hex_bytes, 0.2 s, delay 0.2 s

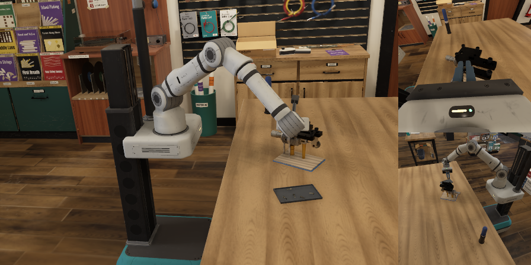R 321 559 1408, 25 35 91, 97 -1 -26, 6. Base. Camera 758, -3 38 93, 100 7 0

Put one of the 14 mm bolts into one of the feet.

7AC7F48677C1887810FFF800800800
